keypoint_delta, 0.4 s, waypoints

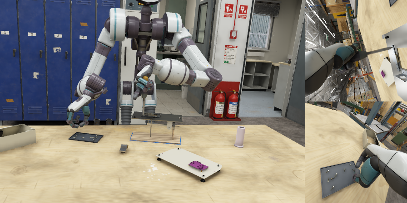R -346 485 1318, 7 99 -10, -78 0 -63, 0, tips 24 46 133, 27 71 136, 8 54 93. L 25 266 1284, 63 41 -66, 71 5 70, 0, tips 85 -118 98, 31 -41 87, 8 -44 69. Base. Camera 532, 2 24 97, 100 -6 0

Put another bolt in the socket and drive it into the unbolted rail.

R500500500503500503496500497t500500500i500499499m500500500 L500502501499502501499502501t499500501i501499495m500496499
